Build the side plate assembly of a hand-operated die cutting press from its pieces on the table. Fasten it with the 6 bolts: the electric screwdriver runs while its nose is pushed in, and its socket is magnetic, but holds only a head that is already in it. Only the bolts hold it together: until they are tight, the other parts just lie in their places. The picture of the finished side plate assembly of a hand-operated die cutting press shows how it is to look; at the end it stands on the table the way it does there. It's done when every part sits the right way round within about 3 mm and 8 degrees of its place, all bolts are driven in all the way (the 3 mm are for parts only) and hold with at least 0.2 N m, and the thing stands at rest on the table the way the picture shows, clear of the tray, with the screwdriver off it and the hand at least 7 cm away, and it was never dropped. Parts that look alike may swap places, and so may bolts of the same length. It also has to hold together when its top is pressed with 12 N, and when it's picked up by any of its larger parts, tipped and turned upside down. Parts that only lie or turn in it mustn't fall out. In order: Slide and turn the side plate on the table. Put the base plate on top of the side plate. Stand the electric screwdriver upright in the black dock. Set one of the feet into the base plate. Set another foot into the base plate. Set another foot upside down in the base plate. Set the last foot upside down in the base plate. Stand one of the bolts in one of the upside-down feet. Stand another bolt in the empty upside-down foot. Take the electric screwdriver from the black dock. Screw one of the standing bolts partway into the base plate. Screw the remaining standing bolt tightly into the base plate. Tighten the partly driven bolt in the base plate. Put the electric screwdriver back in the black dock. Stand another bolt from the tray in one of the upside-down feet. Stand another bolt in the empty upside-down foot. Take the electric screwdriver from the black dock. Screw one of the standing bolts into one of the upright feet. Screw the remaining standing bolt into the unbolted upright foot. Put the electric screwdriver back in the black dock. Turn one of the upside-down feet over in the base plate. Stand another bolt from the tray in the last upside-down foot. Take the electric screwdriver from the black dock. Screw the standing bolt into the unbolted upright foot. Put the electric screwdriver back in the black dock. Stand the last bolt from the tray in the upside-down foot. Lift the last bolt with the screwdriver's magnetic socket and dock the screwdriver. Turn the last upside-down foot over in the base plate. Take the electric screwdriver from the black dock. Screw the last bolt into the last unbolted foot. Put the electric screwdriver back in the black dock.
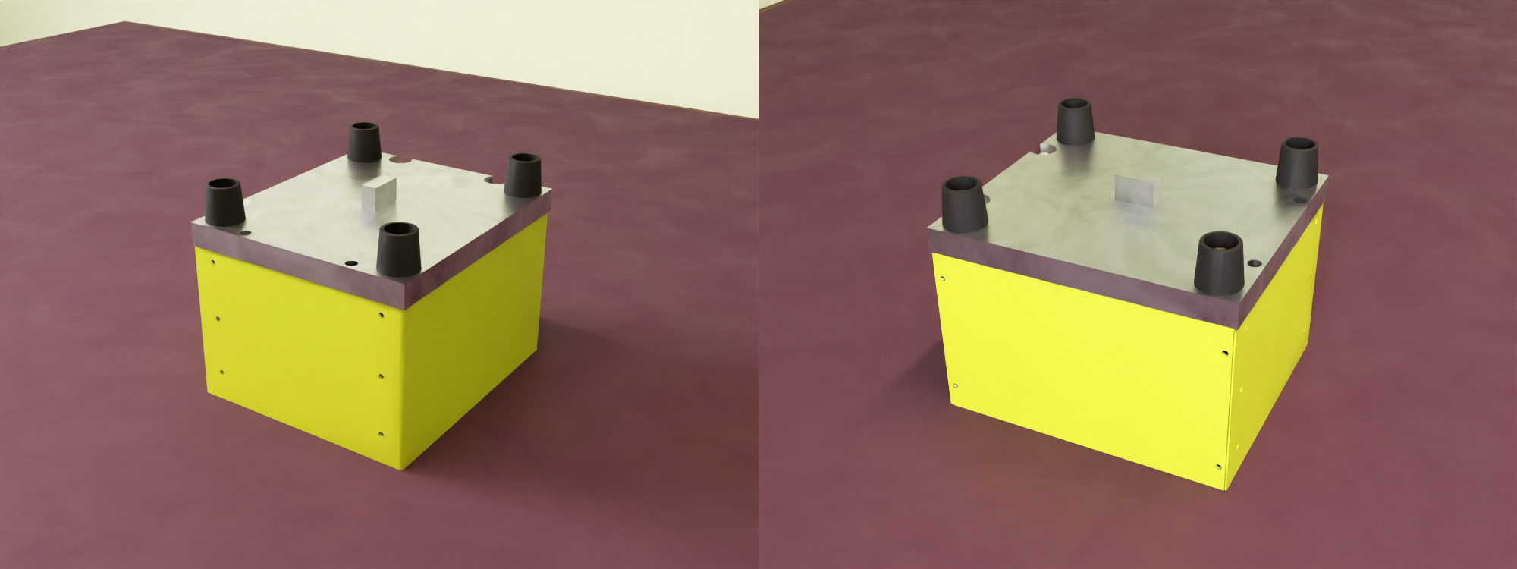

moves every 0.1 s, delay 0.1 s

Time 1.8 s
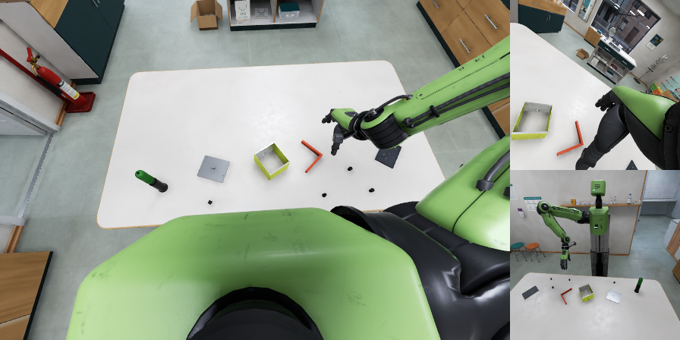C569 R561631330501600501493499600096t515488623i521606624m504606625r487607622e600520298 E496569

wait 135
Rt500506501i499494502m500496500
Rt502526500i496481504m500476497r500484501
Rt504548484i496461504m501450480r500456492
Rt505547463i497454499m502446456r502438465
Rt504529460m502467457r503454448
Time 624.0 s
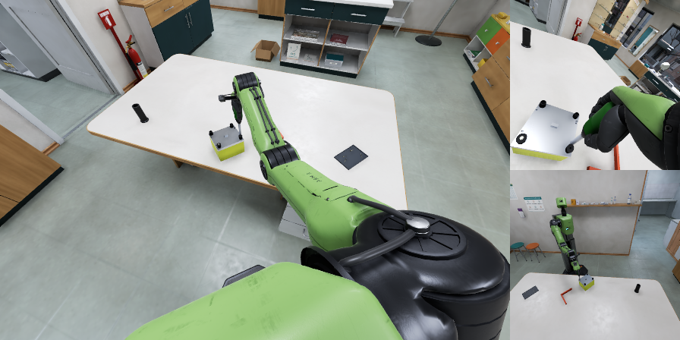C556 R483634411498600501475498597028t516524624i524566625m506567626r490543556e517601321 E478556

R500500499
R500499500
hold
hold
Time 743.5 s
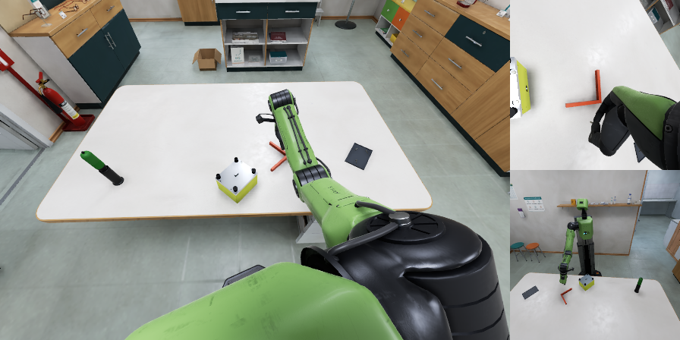C556 R531651375524581446504554584000t518541606i519554607m506544569r490541562e540613314 E478556

R508501500500502499500 B466499513
R510501501500502498500 B477499509
R509501501500502498500 B489500504
R509501500500502498500
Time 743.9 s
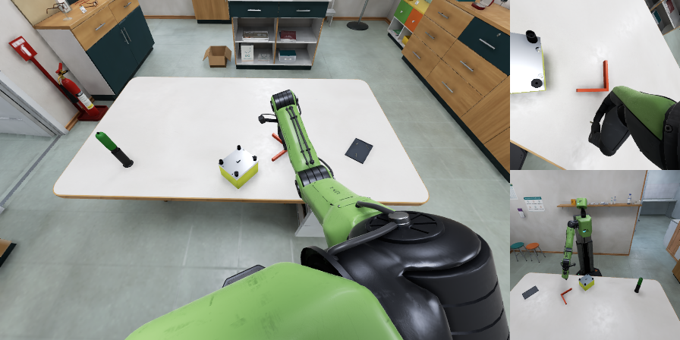C556 R534651375525581446507554584000t518541606i519554607m506544569r490541562e541613314 E478556

R508502500499502498500
R506501500
hold
hold
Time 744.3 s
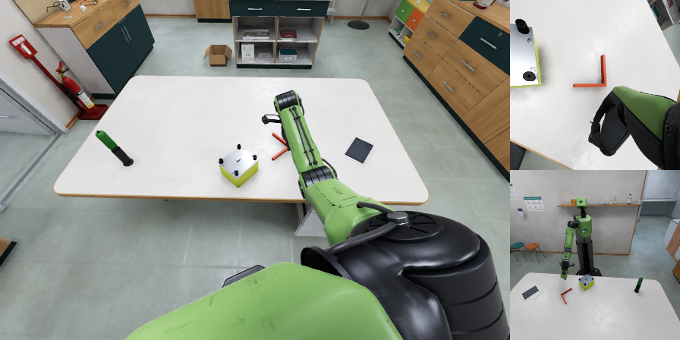C556 R538652374525580445511554583000t518541606i519554607m506544569r490541562e544613312 E478556

hold
hold
hold
hold
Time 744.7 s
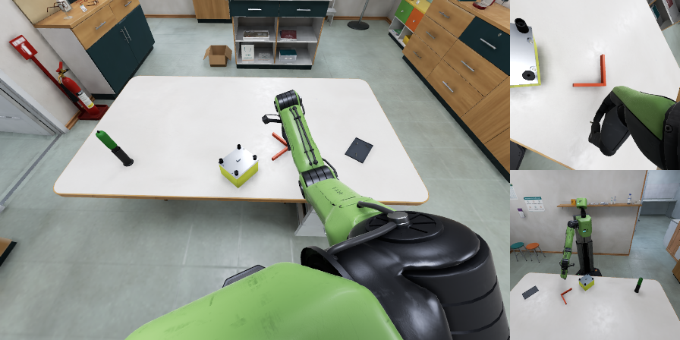C556 R538652374525580445511554583000t518541606i519554607m506544569r490541562e544613312 E478556

hold
R499501500500499500500
R498502501501497500500
R495505501502494501500
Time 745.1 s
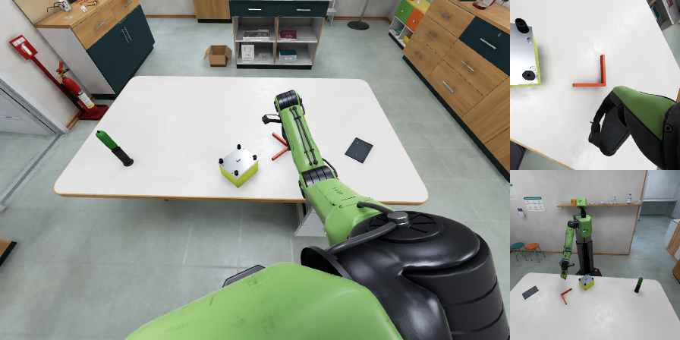C556 R538652375525580445510554583000t518541606i519554607m506544569r490541562e544613313 E478556

R492507501504490501500
R489509502506487502500
R487510503506485502500
R485510503507484502500
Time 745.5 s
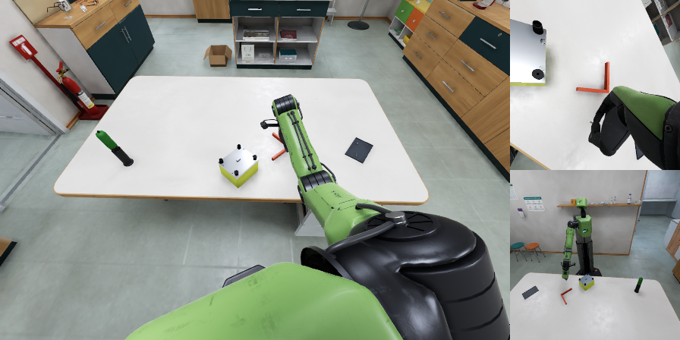C556 R535655375531583453498549587000t518541606i519554607m506544569r490541562e543616309 E478556

R484509503507484502500
R484508502507485501500
R485507502507484501500
R485506502508484501500
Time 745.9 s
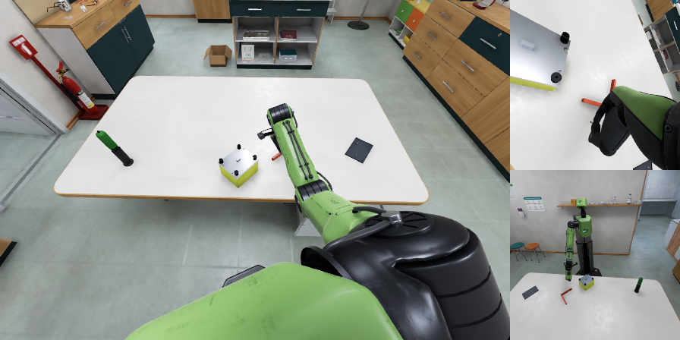C556 R529659377538588470476541588000t518541606i519554607m506544569r490541562e541621304 E478556

R484506501508485501500
R484505500509485501500
R484503500509485500500
R484503499509485500500
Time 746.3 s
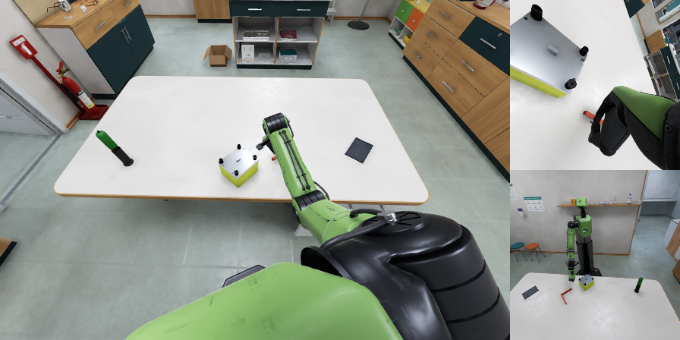C556 R523661379542590490456530585000t518541606i519554607m506544569r490541562e540625298 E478556

R483502499509485500500
R483501499510486500500
R483500499510486499500
R483499498511486499500
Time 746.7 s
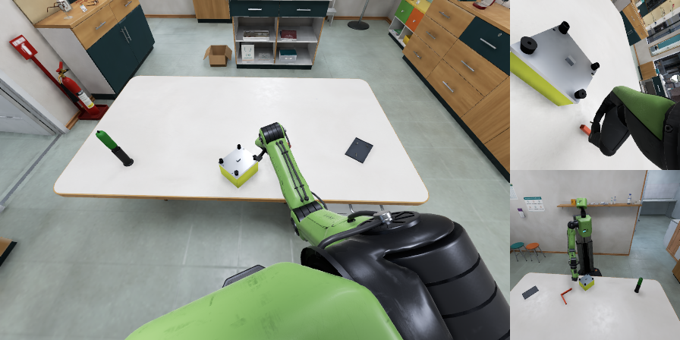C556 R516662380542590512438519576000t518541606i519554607m506544569r490541562e538629292 E478556

R484497498511487499500
R484496496511487499500
R485493496512487498500
R487492496512488498500
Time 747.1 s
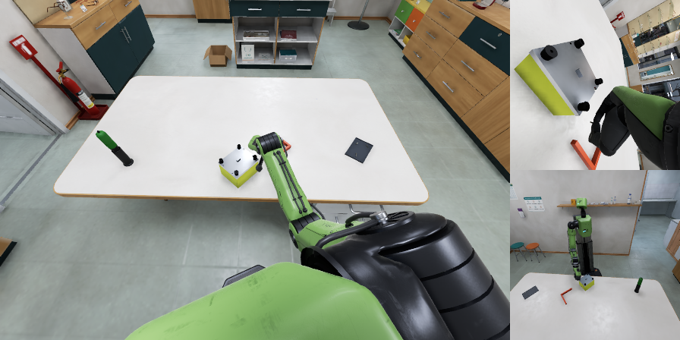C556 R509660380539585535424509565000t518541606i519554607m506544569r490541562e537632284 E478556

R487491496512490498500
R489491497510492499500
R492493498507494499500
R495497498504497499500
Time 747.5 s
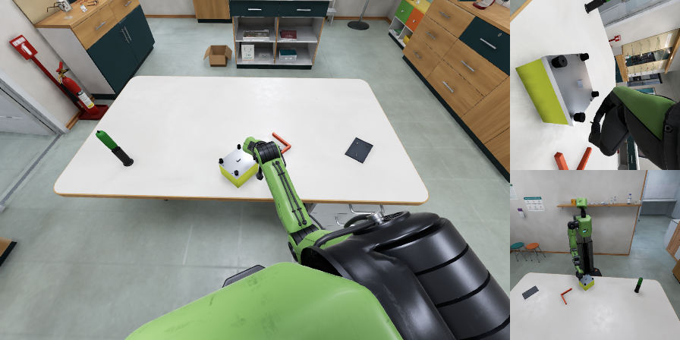C556 R503656379535577554415501553000t518541606i519554607m506544569r490541562e536634277 E478556

R498499499
hold
hold
hold
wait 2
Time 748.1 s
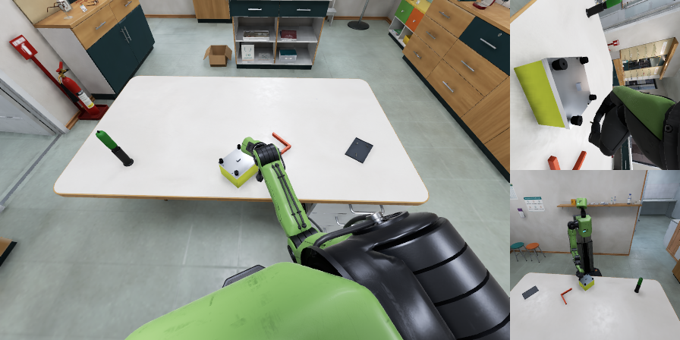C556 R502655379534574558414500551000t518541606i519554607m506544569r490541562e536635276 E478556

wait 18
R500501499
R500504498501499500500
R499506497
R499507496
R500508496
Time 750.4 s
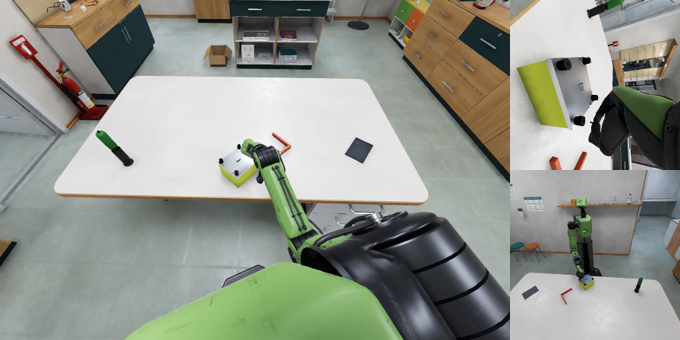C556 R502657378533574559413499550000t518541606i519554607m506544569r490541562e536635275 E478556

R501507497
R500505499
R500503501
R500502501
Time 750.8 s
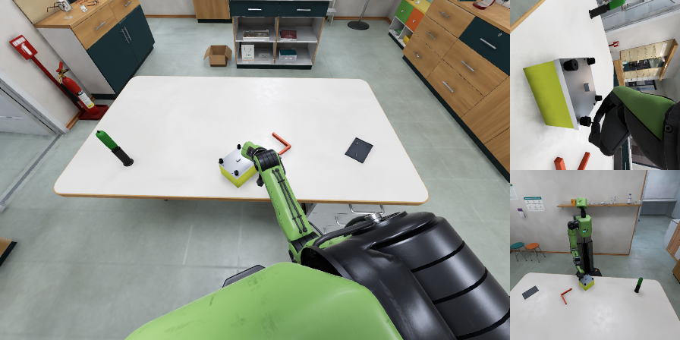C556 R502660377533574559413499550000t518541606i519554607m506544569r490541562e536636273 E478556

hold
hold
R500500500
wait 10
R500500501
R499501504
